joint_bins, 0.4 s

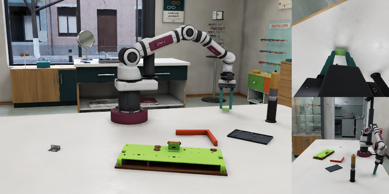R joints -99 64 60 -30 73 -72, -41 507 27, 16 -8 -98, 41 91 0, 35. Camera 1318 -231 385, -95 22 -20, 23 97 1

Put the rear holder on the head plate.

133 104 162 127 114 117 0
